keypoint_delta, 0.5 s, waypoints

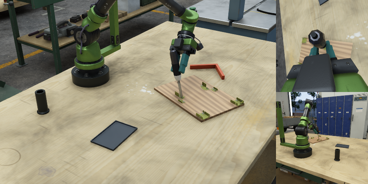R 146 618 1302, -26 75 -61, -75 24 61, 28. Camera 1503, -1 48 88, 100 2 0

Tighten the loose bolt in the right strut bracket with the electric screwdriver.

R499502502480506516521493482
